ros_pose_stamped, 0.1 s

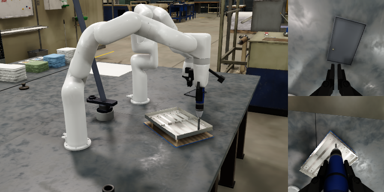R 557 -25 983, 1 0 -100, 9 -100 0, 38. L 315 588 848, 0 1 -100, 100 -4 0, 7. Camera 911 -1338 1432, -42 85 -32, 90 44 -1
right_pose: {position: {x: 0.5566, y: -0.0247, z: 0.9826}, orientation: {x: 0.999, y: 0.044, z: 0.004, w: 0.001}}
right_gripper: {position: 0.0375}
left_pose: {position: {x: 0.3146, y: 0.5876, z: 0.8476}, orientation: {x: -0.721, y: -0.693, z: -0.004, w: 0.003}}
left_gripper: {position: 0.0070}

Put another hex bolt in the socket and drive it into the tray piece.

right_pose: {position: {x: 0.5556, y: -0.0249, z: 0.9770}, orientation: {x: 0.999, y: 0.044, z: 0.002, w: 0.000}}
right_gripper: {position: 0.0012}
left_pose: {position: {x: 0.3135, y: 0.5854, z: 0.8502}, orientation: {x: -0.653, y: -0.757, z: -0.002, w: 0.000}}
left_gripper: {position: 0.0085}
